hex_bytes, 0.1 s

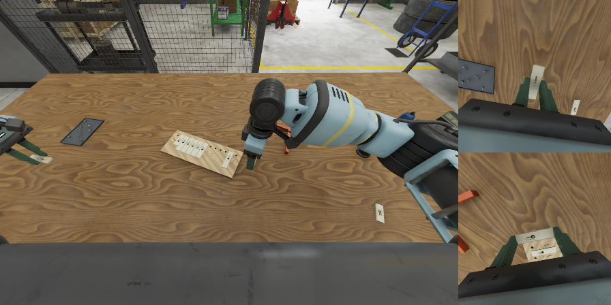R 80 410 273, -1 100 0, -39 0 -92, 72. L -593 395 258, 1 100 0, -16 0 -99, 19. Base. Head 0 55. Camera 1248, 0 82 57, 100 0 0

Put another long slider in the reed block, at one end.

718820862800800800625800800800800800800DC5800800800800800
